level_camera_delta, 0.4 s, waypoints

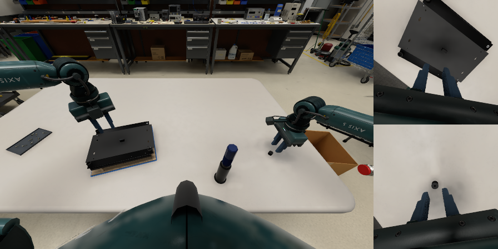R 388 468 335, 0 100 0, 0 0 100, 28. L -299 354 339, 0 100 0, 81 0 59, 28. Base. Head 0 45. Camera 1287, 0 71 71, 100 0 0

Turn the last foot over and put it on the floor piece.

R495533498500500500500 L500500500 B500500500 E501500
